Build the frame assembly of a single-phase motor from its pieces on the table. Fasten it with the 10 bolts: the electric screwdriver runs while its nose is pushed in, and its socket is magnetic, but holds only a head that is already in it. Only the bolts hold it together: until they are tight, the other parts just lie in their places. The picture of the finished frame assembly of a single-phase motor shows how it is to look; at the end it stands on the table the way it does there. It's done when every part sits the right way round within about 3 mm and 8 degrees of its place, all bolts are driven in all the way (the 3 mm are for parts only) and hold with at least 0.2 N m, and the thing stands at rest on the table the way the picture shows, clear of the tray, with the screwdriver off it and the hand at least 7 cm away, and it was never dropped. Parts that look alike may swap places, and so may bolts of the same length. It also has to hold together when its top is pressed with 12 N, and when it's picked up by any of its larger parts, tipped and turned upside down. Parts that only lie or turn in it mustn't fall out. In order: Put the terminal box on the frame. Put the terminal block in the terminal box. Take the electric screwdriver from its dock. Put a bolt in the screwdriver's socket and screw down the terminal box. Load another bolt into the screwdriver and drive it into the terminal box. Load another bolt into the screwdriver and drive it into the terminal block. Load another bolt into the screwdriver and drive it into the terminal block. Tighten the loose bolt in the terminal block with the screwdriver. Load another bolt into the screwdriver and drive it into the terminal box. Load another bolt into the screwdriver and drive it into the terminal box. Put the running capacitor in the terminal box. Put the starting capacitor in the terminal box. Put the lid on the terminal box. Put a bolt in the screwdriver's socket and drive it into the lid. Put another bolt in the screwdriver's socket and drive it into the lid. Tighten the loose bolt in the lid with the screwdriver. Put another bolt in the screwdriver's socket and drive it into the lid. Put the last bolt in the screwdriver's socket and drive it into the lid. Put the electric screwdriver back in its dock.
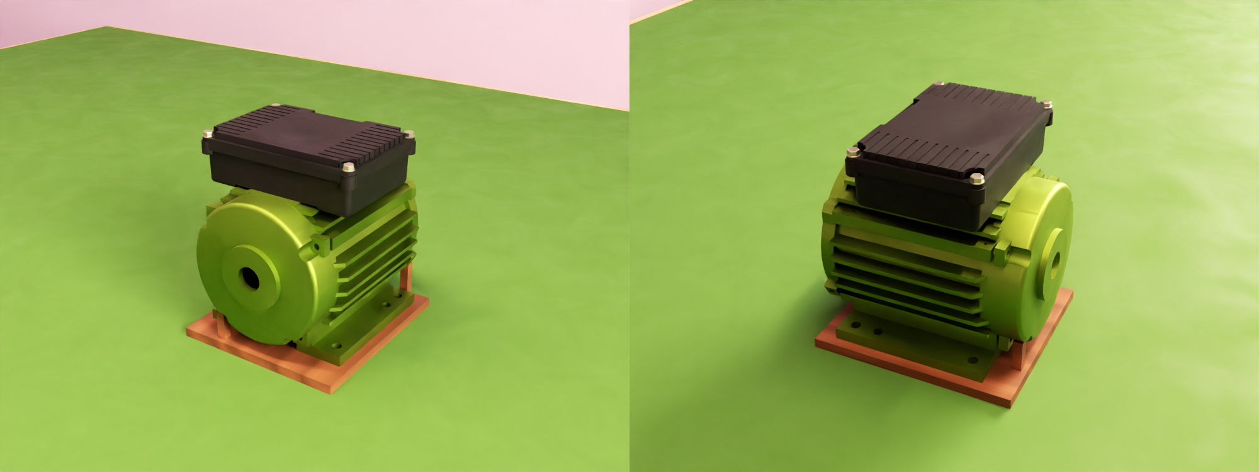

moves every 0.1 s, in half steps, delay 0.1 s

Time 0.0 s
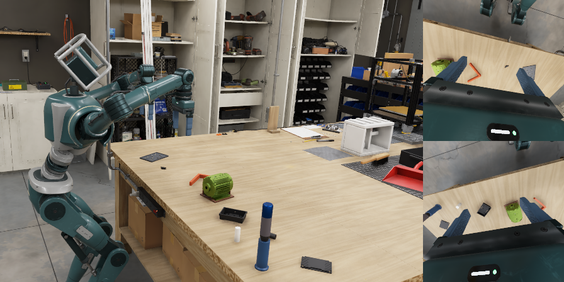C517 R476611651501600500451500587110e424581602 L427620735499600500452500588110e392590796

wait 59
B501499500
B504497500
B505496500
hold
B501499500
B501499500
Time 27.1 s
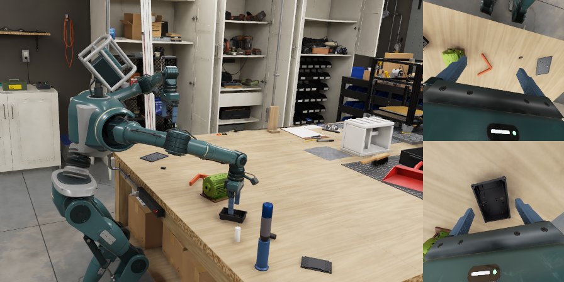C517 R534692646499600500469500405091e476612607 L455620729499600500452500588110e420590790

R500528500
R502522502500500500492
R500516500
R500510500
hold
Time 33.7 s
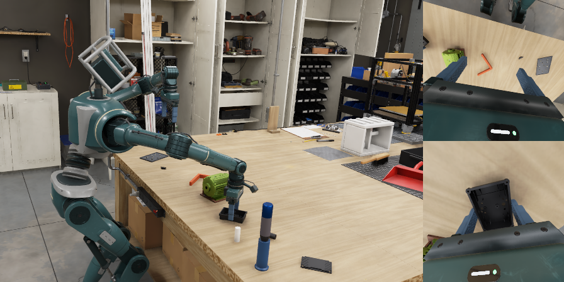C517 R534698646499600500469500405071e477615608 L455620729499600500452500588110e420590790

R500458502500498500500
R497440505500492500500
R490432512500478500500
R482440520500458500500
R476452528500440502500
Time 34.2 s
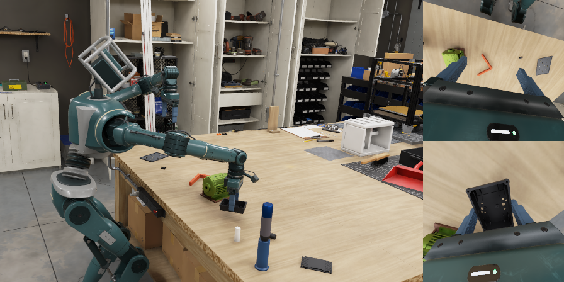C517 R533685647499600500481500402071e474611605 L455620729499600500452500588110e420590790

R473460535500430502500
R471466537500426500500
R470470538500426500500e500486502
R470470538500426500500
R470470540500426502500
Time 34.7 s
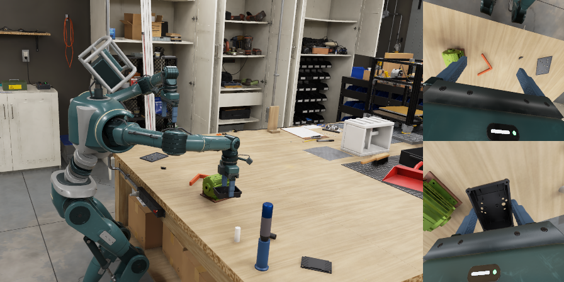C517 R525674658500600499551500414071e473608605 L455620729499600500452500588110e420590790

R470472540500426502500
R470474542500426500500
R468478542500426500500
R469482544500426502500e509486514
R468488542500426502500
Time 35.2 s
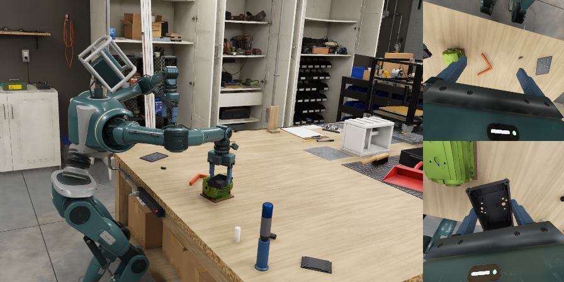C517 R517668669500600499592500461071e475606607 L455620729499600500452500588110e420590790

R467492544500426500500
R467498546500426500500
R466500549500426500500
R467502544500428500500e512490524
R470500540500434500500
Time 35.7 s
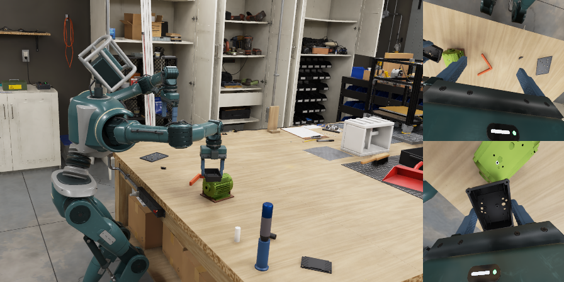C517 R508667683501600498594500535071e479604613 L455620729499600500452500588110e420590790

R475498534500446502500
R481498525500462502500
R487500515502474500500
R492500510502484500500
R495500505500492500500
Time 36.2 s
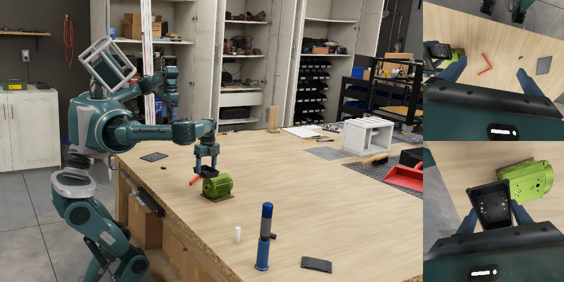C517 R503667689501600499577500564071e480604617 L455620729499600500452500588110e420590790

hold
hold
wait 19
R502500502
R510502510
R523506521
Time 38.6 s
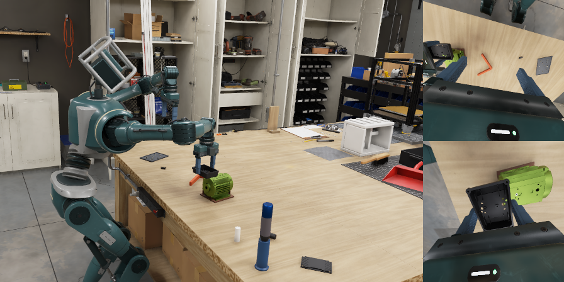C517 R503667690501600499576500565071e481604618 L455620729499600500452500588110e420590790

R541510536
R554512547502500500500
R554512549
R546512541e518500551
R533514529
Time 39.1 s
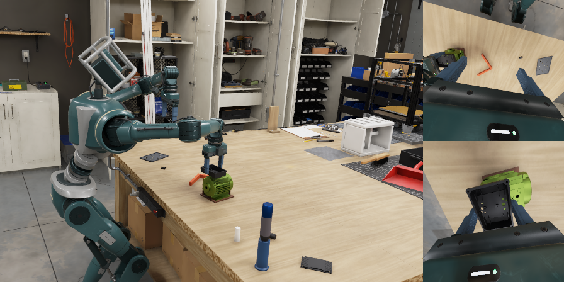C517 R516670701501600499576500565071e487604631 L455620729499600500452500588110e420590790

R520514518
R511512512
R508508506
R505504503
hold
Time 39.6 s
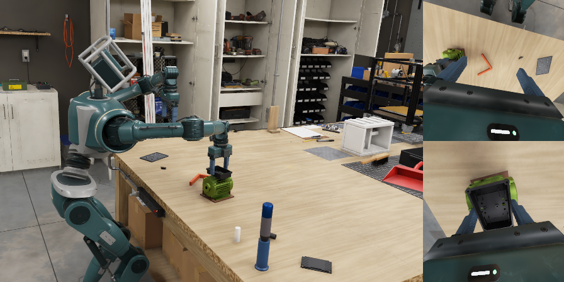C517 R519673704501600500576499565071e488605635 L455620729499600500452500588110e420590790

hold
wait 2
R500502500
R500506500
R500508500
R500506500
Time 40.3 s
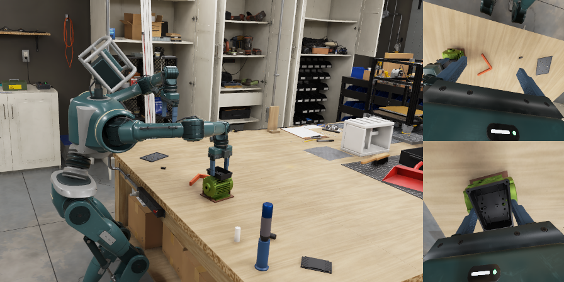C517 R519674704501600500576499565071e488605636 L455620729499600500452500588110e420590790

R500500500
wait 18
R500502498
R498502498
R497504497
hold
R498504498
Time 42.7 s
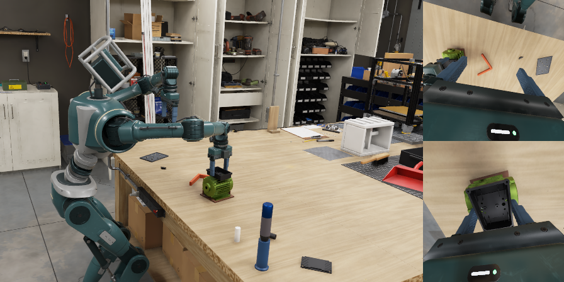C517 R519674704501600500576499565071e488606635 L455620729499600500452500588110e420590790

hold
hold
R498502498
hold
R500504498
R502504498
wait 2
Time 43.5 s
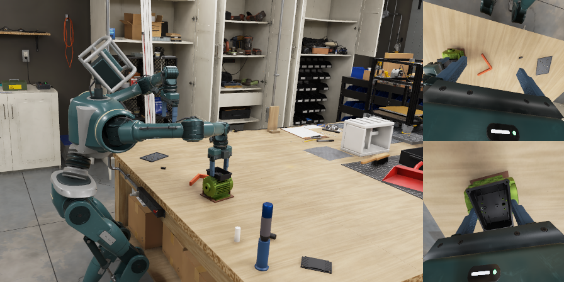C517 R519674704501600500576499565071e488606635 L455620729499600500452500588110e420590790

R503504497
R501504496
hold
hold
R500504498
hold
R500504500
hold
hold
hold
R500504498
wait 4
Re503586485
hold
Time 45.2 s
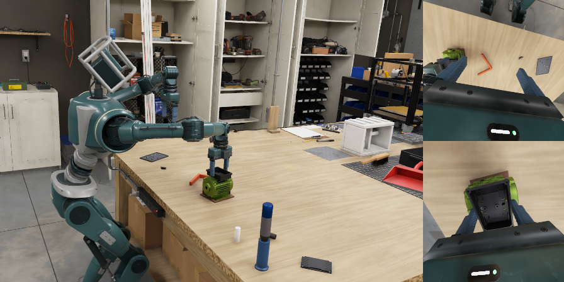C517 R519674704501600499576499565071e488611634 L455620729499600500452500588110e420591790

hold
hold
hold
hold
hold
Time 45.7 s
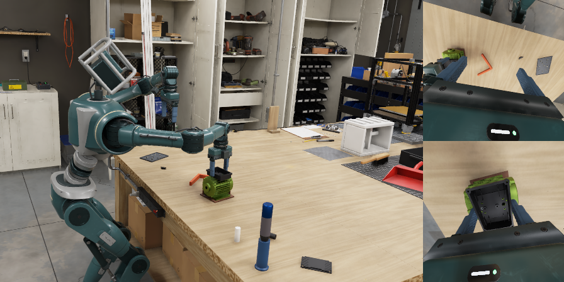C517 R519674704501600500576499565071e488616634 L455620729499600500452500588110e420591790

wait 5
R500504498500500500514
R500504498500500500511
hold
hold
R500494500
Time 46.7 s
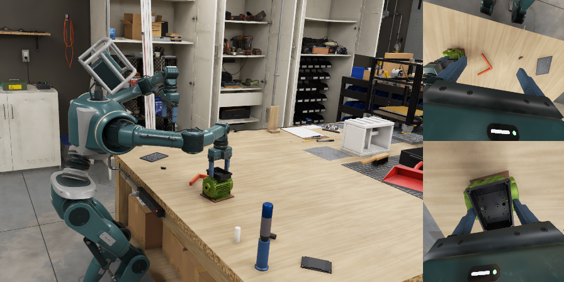C517 R519675703501600500576499565082e488617633 L455620729499600500452500588110e420591790

R500484500
R498472502
R500464502
R500462500
R500466498
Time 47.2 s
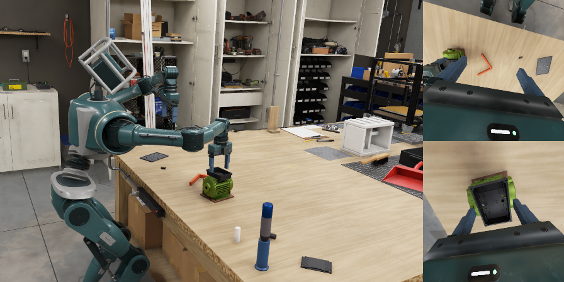C517 R519668704501600500576499565082e488614633 L455620729499600500452500588110e420591790

R500474498
R500484500
R500490500
hold
hold
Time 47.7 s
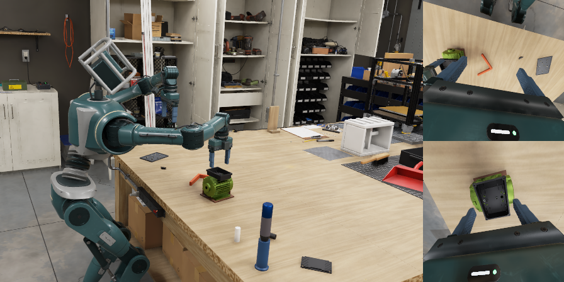C517 R518663703501600500576499565082e488612633 L455620729499600500452500588110e420591790

hold
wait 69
L499504504500498500497
L497516513500494500500e487494517
L494534526500490500493e472486531
L491550541500484500500e463488545
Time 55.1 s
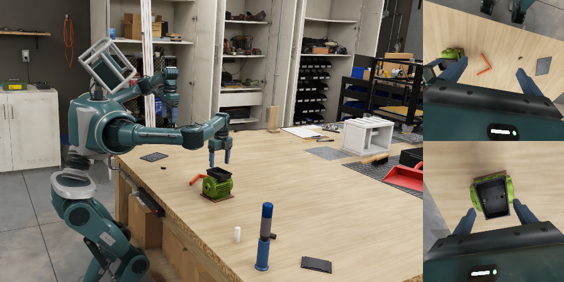C517 R518663703501600500576499565082e488612633 L455623731499600500449500586103e417590793

L488566556500478500493
L487574560500474500500
L485580563500474500492
L488580564500474500500
L488580566500472500492e459538552
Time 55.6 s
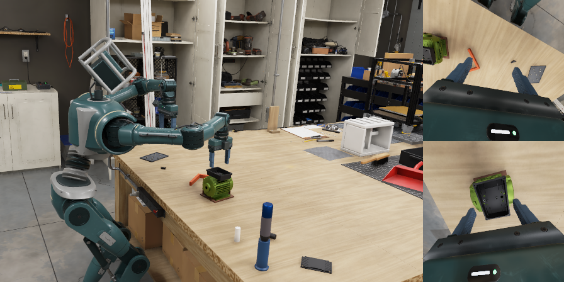C517 R518663703501600500576499565082e488612633 L451644748499600500430500572085e408598808

L486580567500472500500
L484582565500474500493
L484582563500474500500
L484580563500474500492
L486580565500472500500
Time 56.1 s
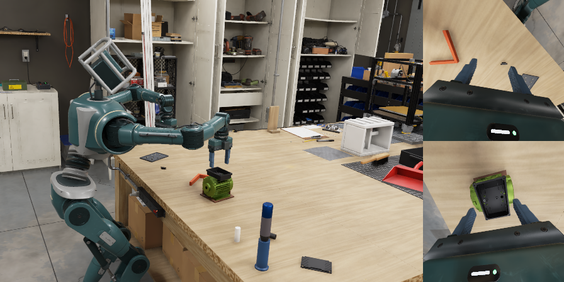C517 R518663703501600500576499565082e488612633 L448664763500600499416500554066e396609820

L488580566500472500492
L488578566500474500500
L489578560500476500497
L491574543502482500500e476526510
L496566528502488500500
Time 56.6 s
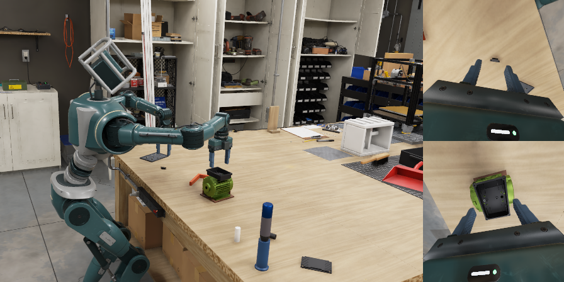C517 R518663703501600500576499565082e488612633 L445685780500600499405500532051e385619825

L499550513500494500500
R500502500 L499534504
L500520500
L500510500
hold
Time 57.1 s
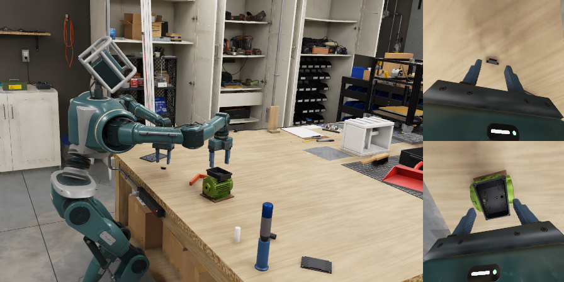C517 R518663703501600500576499565082e488612633 L444696783500600499404500529051e385623825

hold
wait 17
L500502500
L502514502
L503526503500500500495
L501528504
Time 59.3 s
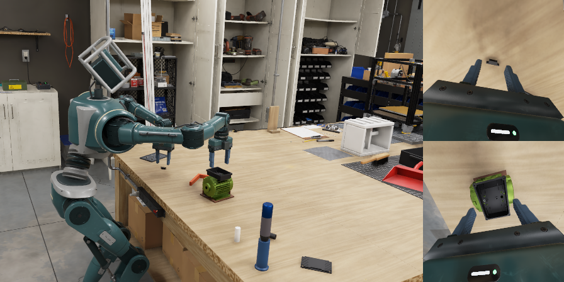C517 R518663703501600500576499565082e488612633 L445698783500600499404500529051e385624825

L502524502502498500494
L502520500
L500514500500500500500
L498506502
hold
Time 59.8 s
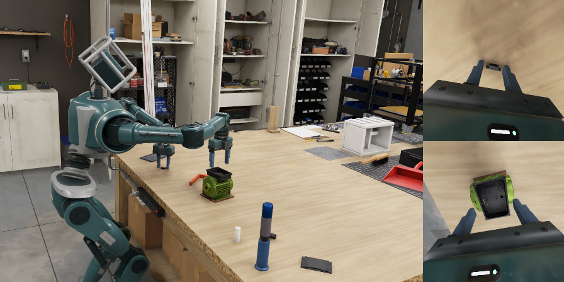C517 R518663703501600500576499565082e488612633 L445703783500600499404500528042e386626825

hold
L500500500500500500497
hold
L500500500500500500487
hold
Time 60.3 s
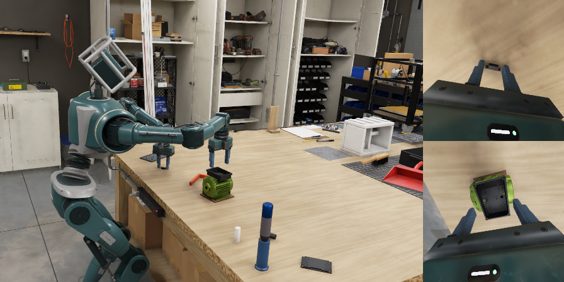C517 R518663703501600500576499565082e488612633 L445703783500600499404500528033e386626825

hold
hold
L500500500500500500496
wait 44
R498500500500500502496 L500498500
R490496508498502511500 L500484500
R475490518497504521490 L500464500
R456484531494508538500 L499438494498492498500
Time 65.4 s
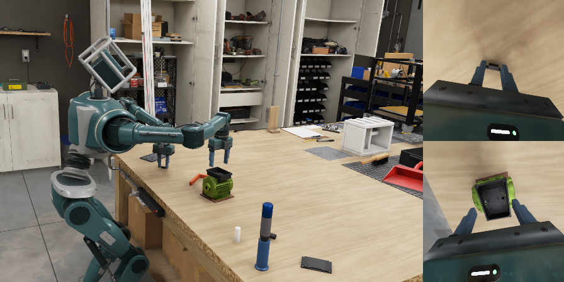C517 R515662706490599498577509563069e489611636 L445698783500600499404500528033e385625825

R437476541493512553489 L500420484498482498500
R426468552494516563500 L508418463493462495500
R421464557495522567488 L514426445490442492500
R419462559493526569500 L520428432490430490500e524472490
R421458559491530570488 L524430425489424486500
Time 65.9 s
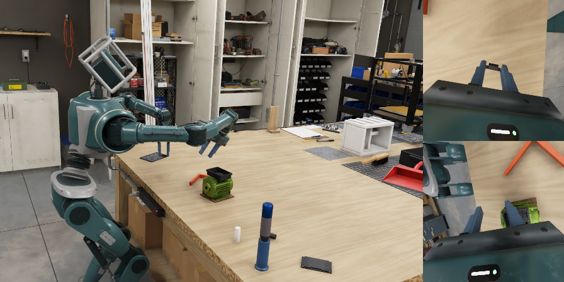C517 R497654719440580500570552549048e491615653 L448679772507600495401506488033e387617825

R423460560491534568500 L523432427490424484500
R426464562490538566488 L520434434495424485500e542466478
R428460563490540564500 L522428434496422484500
R431462559488540558496 L520428432498422484500
R433474548489530543500 L520430436500426484500
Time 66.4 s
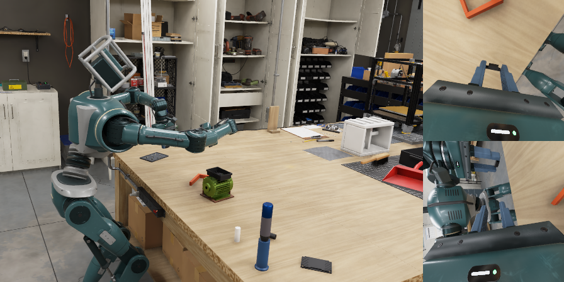C517 R476644736408531523536591520024e490625657 L455658752526597503440519422033e400607817

R438492534494518526500 L520438442503434485500
R450502524498510511500 L517452455503446487500e547452444
R464506514e502502489 L510468471502462491500
R477506509 L505480485501476496500
R487504505 L504486491500488498500
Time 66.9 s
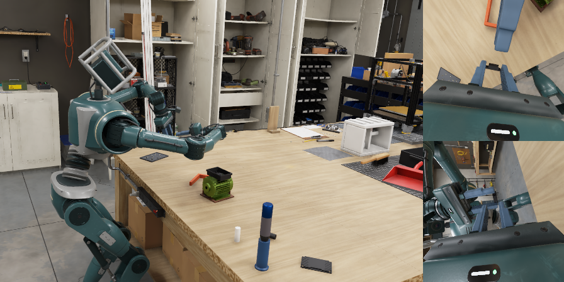C517 R465644741407525528530594517024e490629654 L458648744530594516475524406033e412597805

hold
R498502500
L500500500502500500500
hold
L500500500500500500500
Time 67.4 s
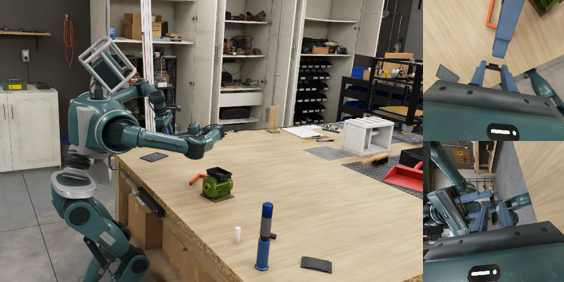C517 R465645741407525528530594517024e490629654 L458647743531594517476525406033e412596803

hold
hold
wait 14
R496500501
R488502503
R479504507500500502500
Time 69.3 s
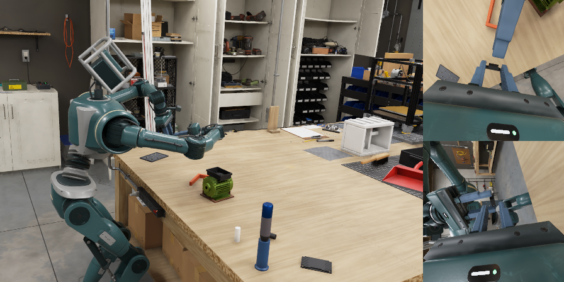C517 R464645741407525528530594517024e490629654 L458647744530594517476525406033e412596804

R477506509
R477504507498500502497
R481504506
R485504505500500500497
R489504505
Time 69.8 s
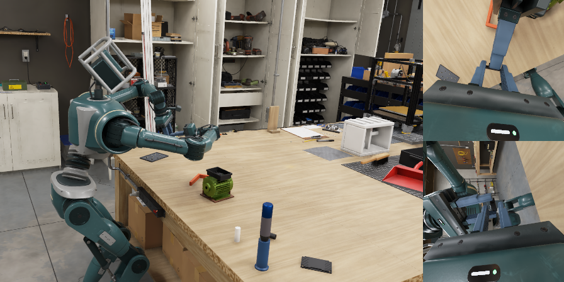C517 R458646743407524528529594517021e490631654 L458647744530594517476525406033e412596804

R493502504
hold
R498500500
R498500500500500500497
R500500500500500500507
